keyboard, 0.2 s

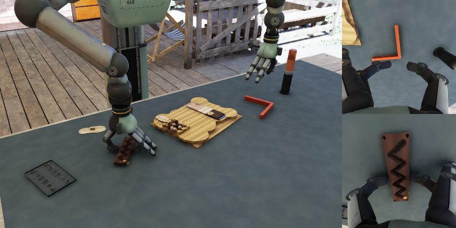R -159 638 859, 1 100 -4, 100 -2 -9, 45, tips 0 -32 129, 23 98 133, 0 30 130, -23 101 130. L 399 507 1215, 0 100 -1, 72 1 70, 30, tips 0 25 129, 23 -103 129, 0 -23 131, -23 -102 129. Base. Camera 644, 0 50 87, 100 0 0

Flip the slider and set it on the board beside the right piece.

R> x9 thumb 0 8 0 middle 0 -5 0 ring 0 1 -1
